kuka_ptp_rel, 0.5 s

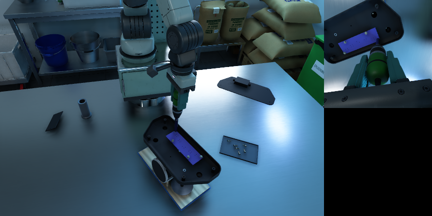R joints 4 18 20 123 -10 40 -80, 372 55 1032, 1 -1 -100, -98 -22 0, 36. Camera 883 -114 1517, -70 16 -69, 20 98 2

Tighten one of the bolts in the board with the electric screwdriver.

PTP_REL {A1 -0.02, A2 0.25, A3 -0.08, A4 0.16, A5 -0.17, A6 -0.39, A7 0.09}
GRIP(25.9)
